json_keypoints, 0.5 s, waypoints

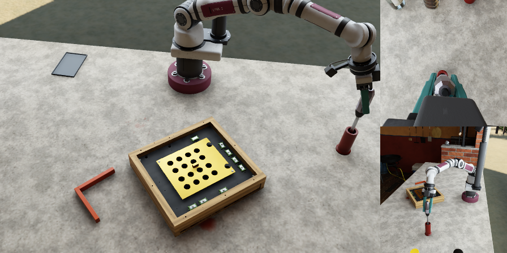R 279 559 207, 1 36 -93, 100 -7 -1, 29. Camera 1135 170 966, -67 -10 -73, -15 99 0
{"arm": {"points": [277.6, 516.2, 318.6, 254.6, 561.1, 207.0, 303.7, 557.8, 206.4]}}

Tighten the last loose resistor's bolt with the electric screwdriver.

{"arm": {"points": [298.5, 429.4, 340.2, 297.1, 473.7, 228.2, 316.8, 469.1, 227.9]}}
